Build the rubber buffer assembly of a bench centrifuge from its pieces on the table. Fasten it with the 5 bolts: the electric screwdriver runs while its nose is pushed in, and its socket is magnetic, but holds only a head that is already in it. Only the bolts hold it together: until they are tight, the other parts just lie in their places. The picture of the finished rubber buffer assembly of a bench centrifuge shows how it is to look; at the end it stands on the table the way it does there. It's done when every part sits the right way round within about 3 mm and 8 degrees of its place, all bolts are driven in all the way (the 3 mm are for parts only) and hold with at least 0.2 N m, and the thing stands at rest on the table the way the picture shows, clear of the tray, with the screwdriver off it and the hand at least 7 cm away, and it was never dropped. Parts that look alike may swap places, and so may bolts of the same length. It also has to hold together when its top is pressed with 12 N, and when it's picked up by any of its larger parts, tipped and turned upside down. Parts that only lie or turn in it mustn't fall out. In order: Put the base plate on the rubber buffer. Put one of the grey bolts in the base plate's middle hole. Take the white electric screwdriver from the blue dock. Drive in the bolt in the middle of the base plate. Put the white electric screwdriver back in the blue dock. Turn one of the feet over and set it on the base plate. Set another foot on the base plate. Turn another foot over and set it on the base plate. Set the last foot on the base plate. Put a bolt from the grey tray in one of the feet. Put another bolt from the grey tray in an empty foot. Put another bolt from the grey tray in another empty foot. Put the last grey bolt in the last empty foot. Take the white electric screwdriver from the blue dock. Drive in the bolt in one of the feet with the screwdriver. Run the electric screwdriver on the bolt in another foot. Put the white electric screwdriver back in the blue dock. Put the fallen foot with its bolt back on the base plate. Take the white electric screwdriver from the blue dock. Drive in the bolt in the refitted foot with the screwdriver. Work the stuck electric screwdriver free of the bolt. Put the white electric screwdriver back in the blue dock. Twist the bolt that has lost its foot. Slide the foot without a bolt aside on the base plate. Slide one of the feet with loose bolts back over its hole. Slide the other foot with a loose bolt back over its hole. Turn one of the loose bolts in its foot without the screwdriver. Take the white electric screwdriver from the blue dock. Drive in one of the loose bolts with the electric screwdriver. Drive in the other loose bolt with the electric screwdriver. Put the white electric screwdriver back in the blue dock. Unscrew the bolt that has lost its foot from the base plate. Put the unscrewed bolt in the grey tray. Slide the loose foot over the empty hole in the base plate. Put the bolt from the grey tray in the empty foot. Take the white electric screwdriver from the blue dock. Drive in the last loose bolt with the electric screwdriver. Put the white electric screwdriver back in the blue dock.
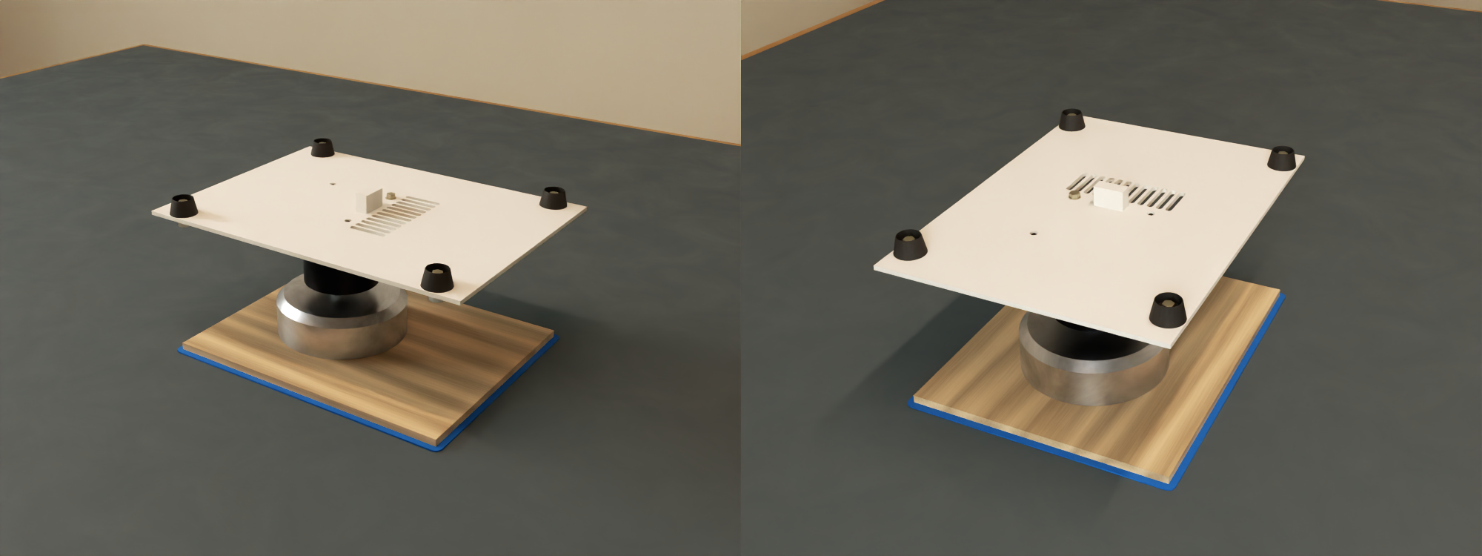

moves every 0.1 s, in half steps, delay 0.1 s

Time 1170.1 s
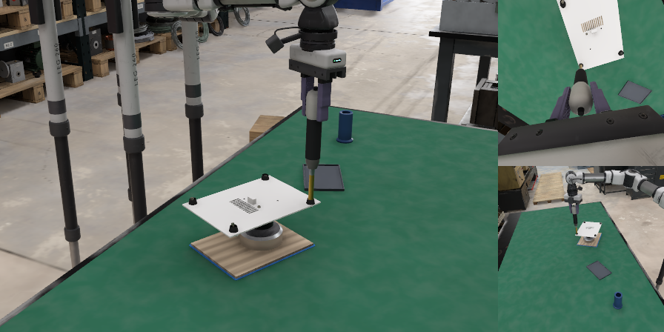C524 R527602532499600495445504584034e454553586

hold
hold
hold
hold
hold
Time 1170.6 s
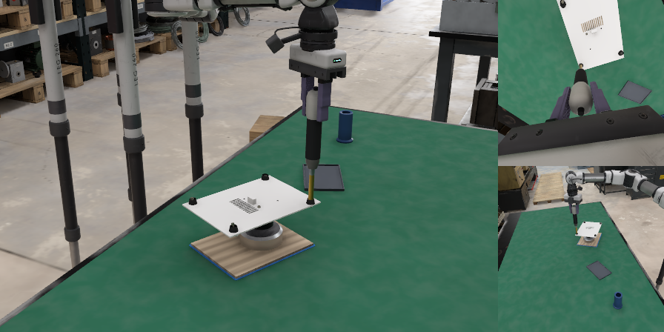C524 R527602532499600495445504584034e454553586

hold
hold
hold
hold
hold
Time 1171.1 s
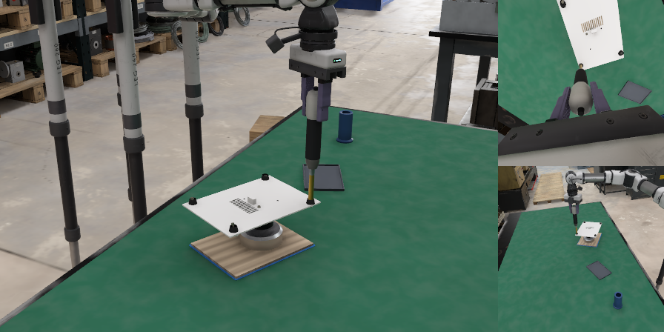C524 R527602532499600495445504584034e454553586

hold
hold
hold
hold
hold
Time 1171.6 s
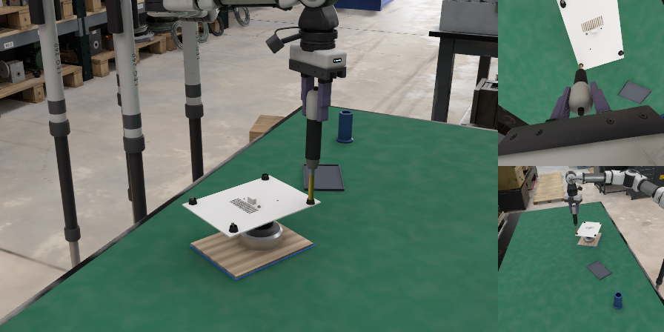C524 R527602532499600495445504584034e454553586

hold
hold
hold
hold
hold
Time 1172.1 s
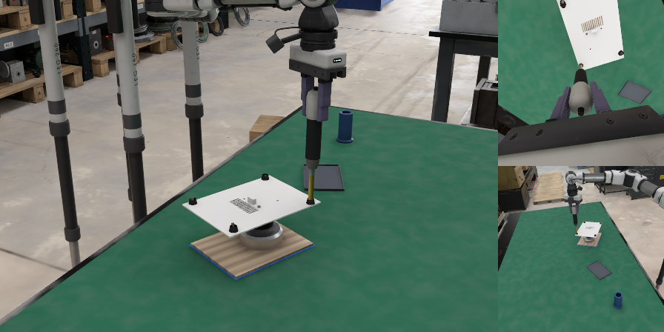C524 R527602532499600495445504584034e454553586

hold
hold
hold
hold
hold
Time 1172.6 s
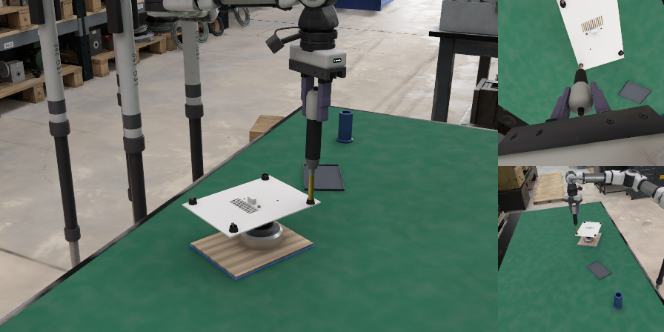C524 R527602532499600495445504584034e454553586

hold
hold
hold
hold
hold
